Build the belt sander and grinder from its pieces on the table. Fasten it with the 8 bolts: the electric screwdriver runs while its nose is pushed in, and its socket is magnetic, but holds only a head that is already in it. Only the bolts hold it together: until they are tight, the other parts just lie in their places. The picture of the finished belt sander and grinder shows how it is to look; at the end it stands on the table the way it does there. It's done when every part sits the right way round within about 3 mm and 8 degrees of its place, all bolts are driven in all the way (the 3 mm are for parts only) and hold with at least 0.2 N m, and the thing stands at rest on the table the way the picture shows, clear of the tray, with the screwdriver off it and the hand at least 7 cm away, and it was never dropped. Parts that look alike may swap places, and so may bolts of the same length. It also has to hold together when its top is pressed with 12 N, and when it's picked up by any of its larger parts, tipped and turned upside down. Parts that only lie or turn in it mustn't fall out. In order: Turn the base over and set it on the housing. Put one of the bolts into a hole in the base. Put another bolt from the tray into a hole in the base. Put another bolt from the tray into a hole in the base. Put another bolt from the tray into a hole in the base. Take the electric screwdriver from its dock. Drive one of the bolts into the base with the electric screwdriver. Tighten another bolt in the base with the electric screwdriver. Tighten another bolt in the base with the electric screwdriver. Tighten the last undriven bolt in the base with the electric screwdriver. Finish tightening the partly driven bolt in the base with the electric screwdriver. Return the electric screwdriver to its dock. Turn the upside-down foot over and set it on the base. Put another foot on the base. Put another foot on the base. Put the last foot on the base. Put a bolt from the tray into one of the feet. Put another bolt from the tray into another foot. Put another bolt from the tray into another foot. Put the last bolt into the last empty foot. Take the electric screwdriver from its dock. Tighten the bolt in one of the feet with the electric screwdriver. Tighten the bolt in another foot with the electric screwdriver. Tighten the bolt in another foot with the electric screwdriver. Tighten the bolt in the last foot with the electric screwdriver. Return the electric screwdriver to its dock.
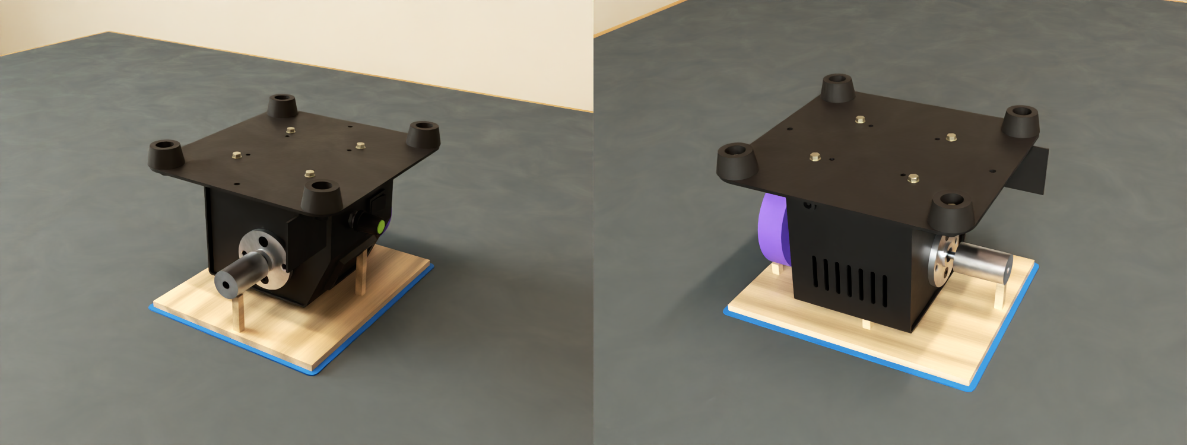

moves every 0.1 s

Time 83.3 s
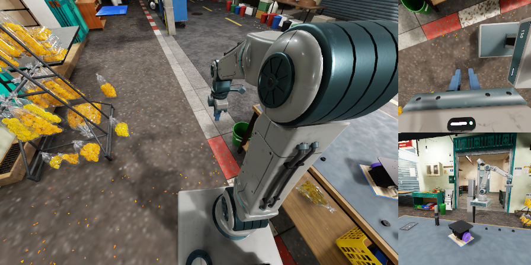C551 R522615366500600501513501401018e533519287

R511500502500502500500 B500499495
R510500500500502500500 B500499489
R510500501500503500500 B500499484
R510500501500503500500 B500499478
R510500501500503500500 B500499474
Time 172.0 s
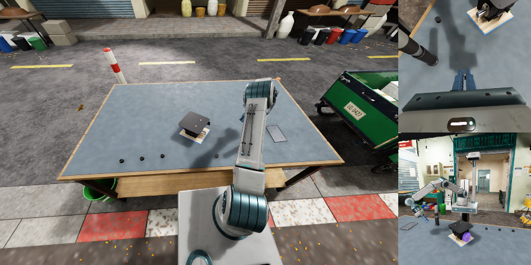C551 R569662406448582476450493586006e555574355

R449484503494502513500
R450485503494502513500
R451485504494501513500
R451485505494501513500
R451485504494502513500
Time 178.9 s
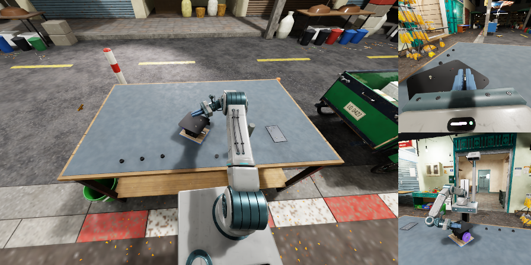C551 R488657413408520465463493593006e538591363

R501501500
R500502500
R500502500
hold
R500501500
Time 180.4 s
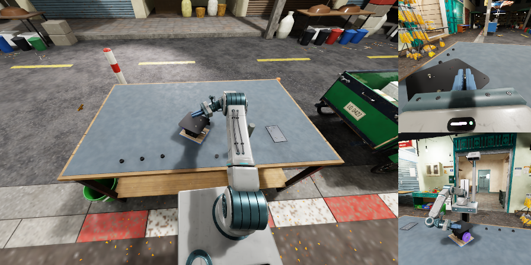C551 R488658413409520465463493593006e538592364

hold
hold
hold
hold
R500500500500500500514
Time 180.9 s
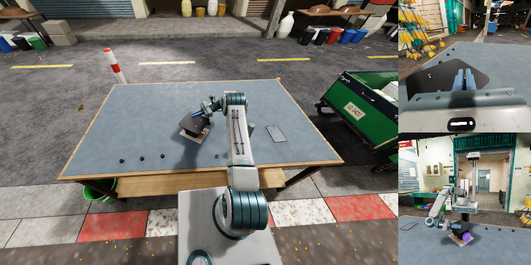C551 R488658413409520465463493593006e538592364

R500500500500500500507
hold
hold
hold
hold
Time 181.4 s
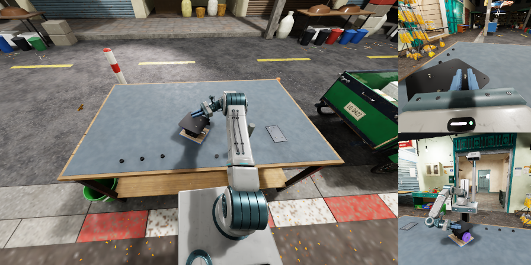C551 R488658413409520465463493593013e538592364

hold
hold
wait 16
R500499500
R500492499
R500483499
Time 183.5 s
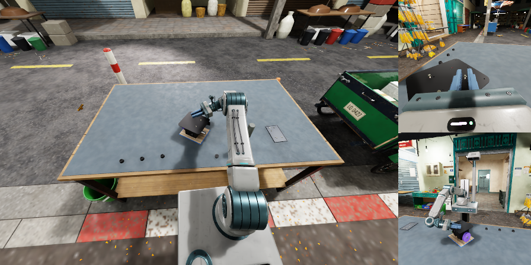C551 R488657413409520465463493593013e538591363

R502474499
R507470499500501499505
R522478498500502495500
R538491498501502491500e509480492
R549501499502503490500
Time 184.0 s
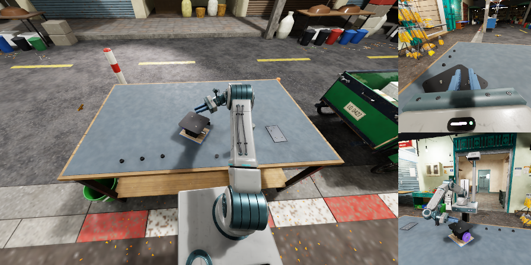C551 R497646412409526467465495593018e540580360

R552505499502503489500
R553506499502503489500
R553507499502502489504
R552510499502502489500
R551511499501503489500e512500498
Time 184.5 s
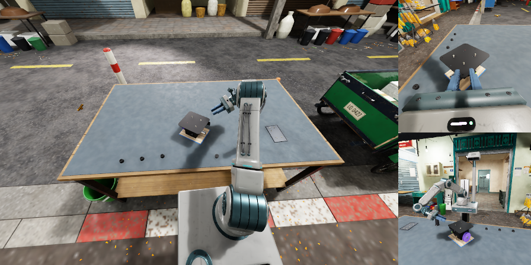C551 R525649412415545473469498595022e549576357

R550513499501503489500
R548515500502503489500
R548517500502503489500
R548517499502503489504
R548517500502503489500
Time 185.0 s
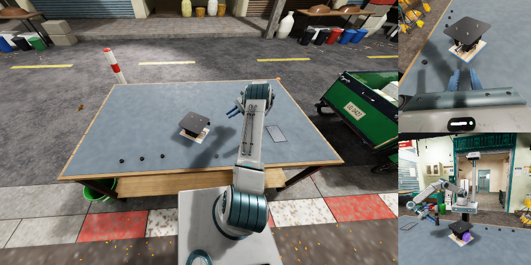C551 R551657411424562480475501597026e557578357

R549515500502503489500
R551514501502503488500
R552513501502503488500
R551512500502503489500
R551513499502503489505e515514499
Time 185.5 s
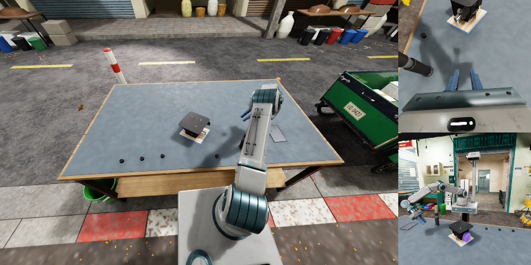C551 R577665412437576486480502598026e566583356

R551513498502503489500
R552514499502503489500
R551514499502503489500
R549515500501503489500
R545514500501503490500
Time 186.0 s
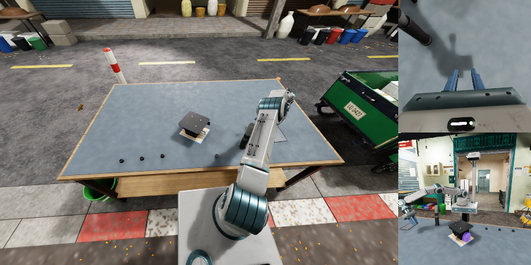C551 R604671411453588491486502599031e576592354

R542514499502503491500
R539514499502502492500
R535513498502502492500
R530511499501502493500
R524507499501501495500
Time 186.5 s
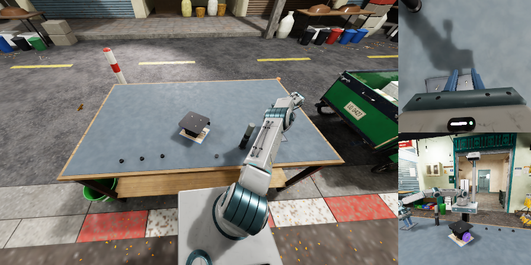C551 R624678410466594495490502600031e585603351

R516507500501501496500
R510507501
R504504501
hold
hold
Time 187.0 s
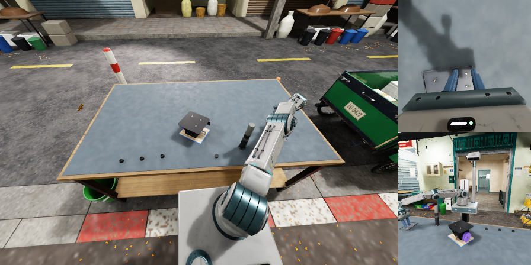C551 R629681411469595496491501600031e588608349

hold
R500500500
hold
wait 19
R500501500500500498479
R500503502500500494500
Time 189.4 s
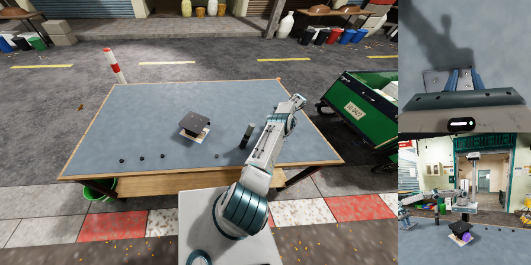C551 R629681411470595496491501600019e588607349

R500504503501499490500
R500505502501499488500
R501505500501499487500
R501505500501499487500e470480512
R500504500501499487500
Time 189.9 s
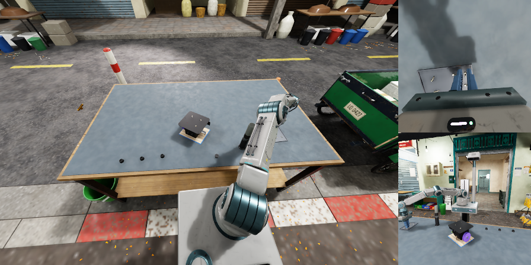C551 R630684411490599498490501599010e575596355

R500505501501499488500
R500506500501499491500
R501505500500500494500
R500503500500500497500
R500503500
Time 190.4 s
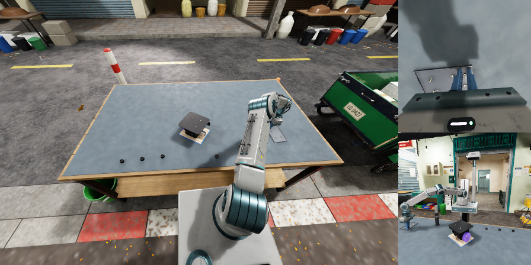C551 R630687411504600499489502599010e567594358

R500502500
R500502499
R500502499
hold
R500502500
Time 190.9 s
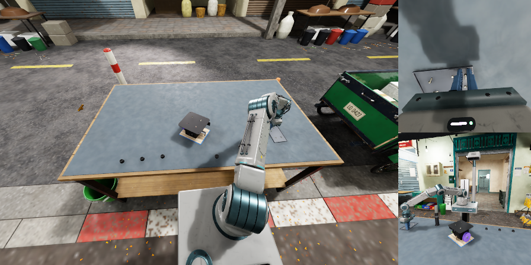C551 R630688411504600499489502599010e567594358

hold
R500500500
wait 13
R500500500500500500490
hold
hold
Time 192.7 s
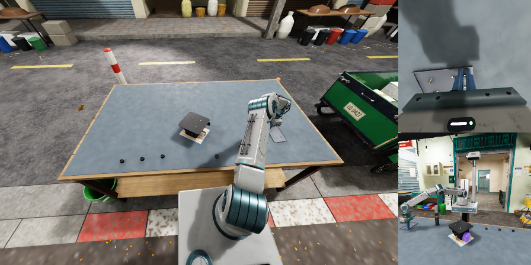C551 R630688411504600499489502599006e567594358

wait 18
R500497500
R500490500
R496481500499498500500
R486477498495494500500
R474477495490489499500
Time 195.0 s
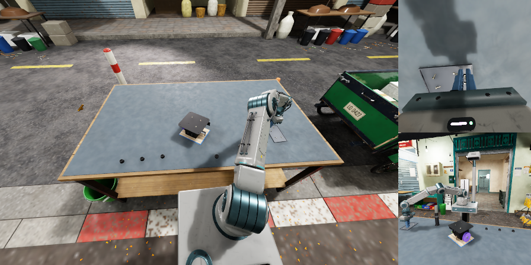C551 R627682411504600496485504599006e564590358

R461480493485484499500
R453481492482480499500
R449481492481478499500
R448481493481478499500
R451482493481479499500
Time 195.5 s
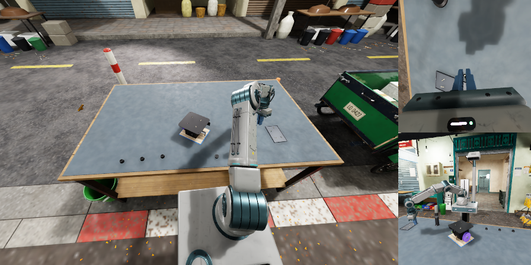C551 R604671407512595470453532582006e545584361

R454483492481479498500e459501503
R454482492481478498500
R453481492481478499500
R455480494481479499500
R457480495481479499500
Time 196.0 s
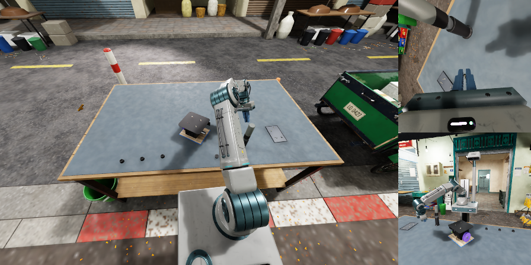C551 R580661404531580449429555544006e524583360

R457480496481479498500
R455479495481479498500
R453481496481478499500
R451482496481478499500e460504489
R450484497481479499500
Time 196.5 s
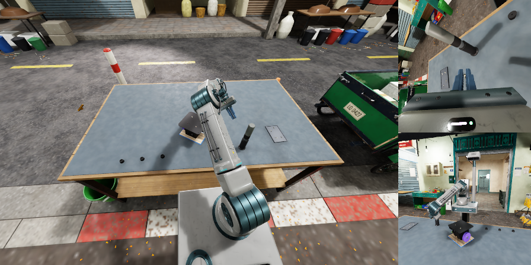C551 R556651402555560442423563492006e505583356

R450487498481479498500
R452490498481478498500
R452492497481477499500
R452494499481478499500
R452497500481478498500
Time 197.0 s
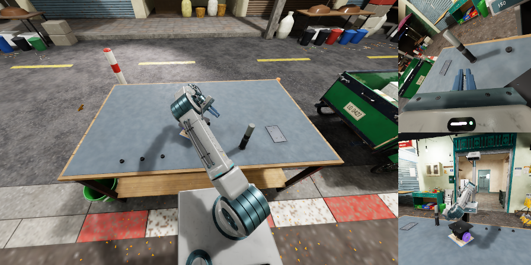C551 R530646401578540452438554443006e487587349

R451499500480477498500
R449498498481477499500
R448496497481478499500
R450496498481478498500e472508478
R453499500482479498500
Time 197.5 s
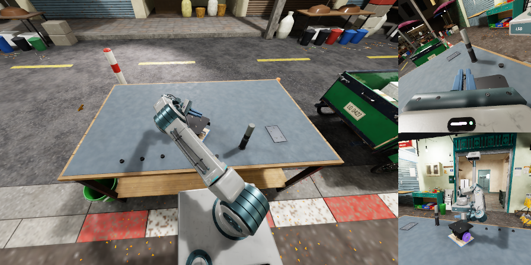C551 R503644401594524477471528408006e472591339

R456503501484481499500
R460507502486483499500
R467511502488486499500
R477516502492490499500
R488518501495494500500
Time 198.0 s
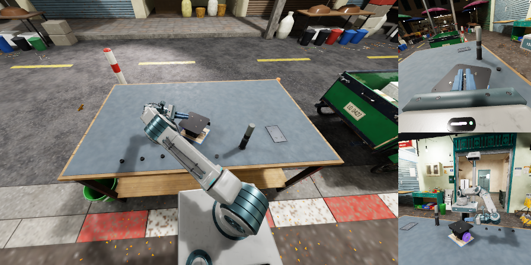C551 R483649401598519499498505400006e464598333

R496517500
R499513499
R501507500
hold
hold
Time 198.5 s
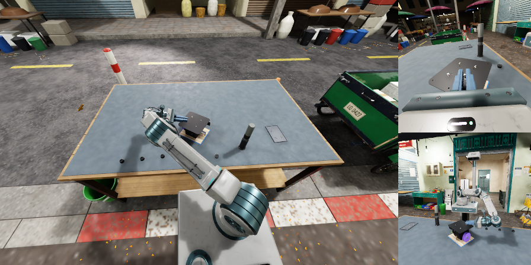C551 R482654401598520501501503400006e463602333

hold
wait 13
R500502499
R501506499
R501506499
R501503500
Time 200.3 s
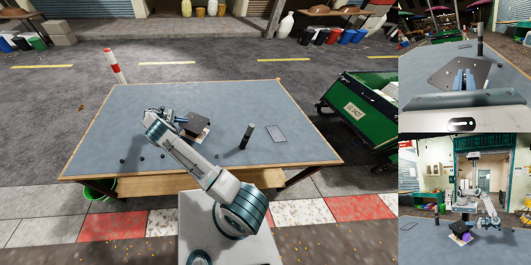C551 R482656401598519501501503400006e463603333

hold
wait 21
R500501499
R500502499
R500502499
hold
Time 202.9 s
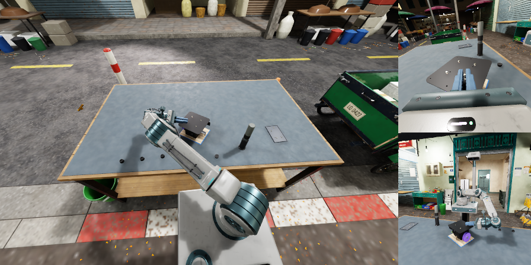C551 R482657401598520501501503400006e463603333

R500501500
hold
R500501500
R500500500
hold
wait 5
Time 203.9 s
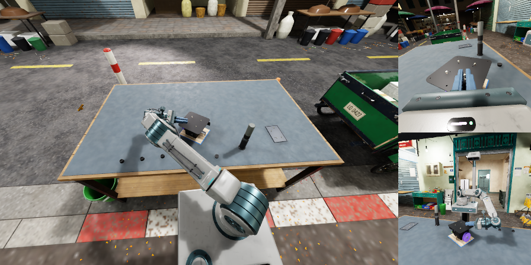C551 R482657401598520501501503400006e463603333

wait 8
R501500500
R501501500
R501501500
hold
hold
R500501500
hold
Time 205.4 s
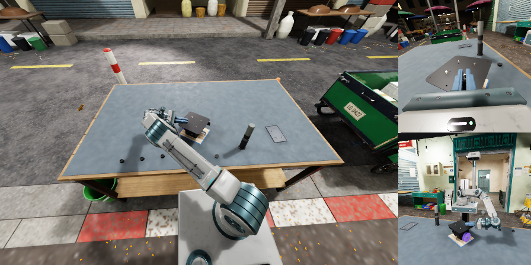C551 R482657401598520501501503400006e463604333

hold
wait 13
R501501500
R500501499
R500501499
R500501500
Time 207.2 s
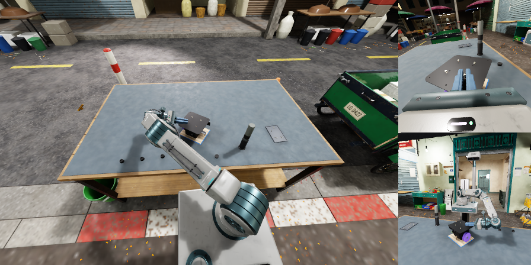C551 R482658401598520501501503400006e463604333

R500501500
hold
hold
R500500500
hold
